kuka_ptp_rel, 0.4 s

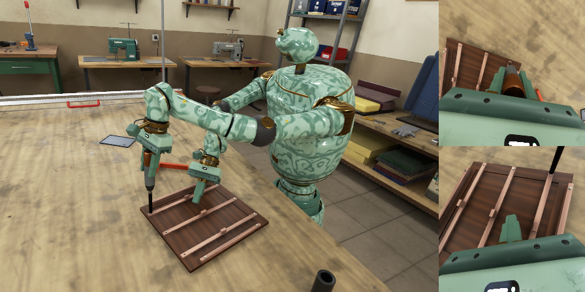R joints 83 -10 -88 65 60 -53 -134, 580 231 35, 43 57 -70, 80 -60 -1, 0. L joints 100 15 -55 40 93 -122 89, 733 252 183, 20 9 -98, 50 -86 2, 30. Torso joints 202. Base. Camera 749 913 598, -29 -84 -45, -96 28 8

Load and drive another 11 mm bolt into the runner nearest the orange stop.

R: PTP_REL {A1 0.00, A2 -0.03, A3 0.00, A4 -0.08, A5 0.04, A6 0.03, A7 -0.06}
L: PTP_REL {A1 1.09, A2 -2.07, A3 -0.25, A4 -4.09, A5 -1.54, A6 2.04, A7 -2.42}
L: GRIP(0.3)
